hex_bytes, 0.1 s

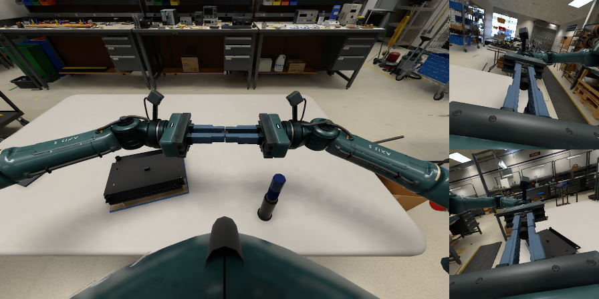R 13 239 289, -100 0 0, 0 0 100, 16. L -12 238 289, 100 0 0, 0 0 -100, 15. Base. Head 0 45. Camera 1290, 0 71 71, 100 0 0

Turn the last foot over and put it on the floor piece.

800800800800800800BAE800800800800800800FEF800800800800800
